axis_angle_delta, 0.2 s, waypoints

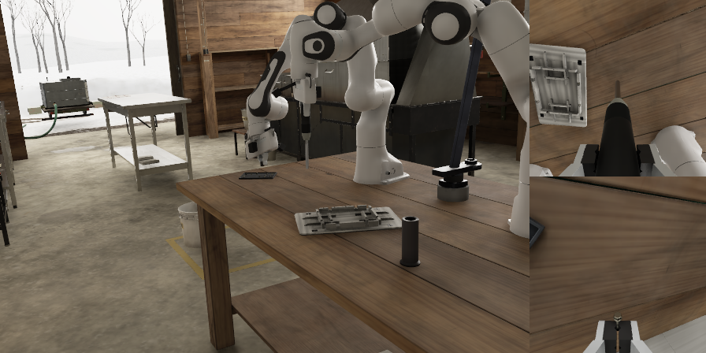R 418 -588 88, 13 38 -92, -11 92 37, 2. L 422 -241 320, 3 0 -100, -34 -94 -1, 32. Camera 1281 1202 523, -42 -87 -24, -89 45 -6

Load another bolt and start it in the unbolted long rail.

right position: -0.1 5.0 0.9; rotation: 0.60 0.27 -0.75 20.8; gripper: 0.0
left position: 0.0 0.0 0.1; gripper: 0.0
